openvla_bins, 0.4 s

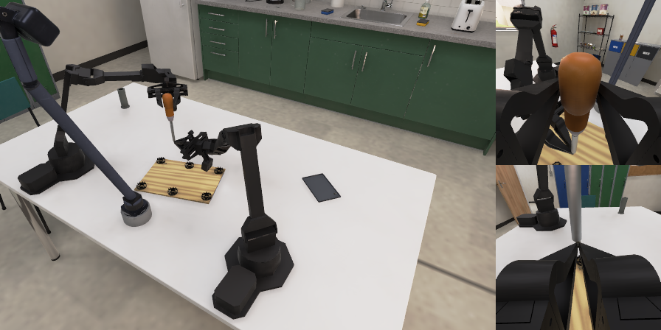R -284 -87 1297, -88 -10 46, 43 -57 70, 2. L -291 -218 1186, 18 72 -67, -98 11 -16, 37. Camera 1633, 0 -79 -62

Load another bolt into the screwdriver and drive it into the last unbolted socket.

128 129 129 127 128 128 0 128 129 129 128 128 128 122
